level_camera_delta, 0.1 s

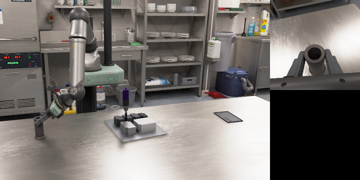R -437 510 1183, -79 60 -10, -13 -1 99, 40. Base. Camera 595, 0 29 96, 100 -2 0

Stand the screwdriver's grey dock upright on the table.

R501501496499499500491 B500500500
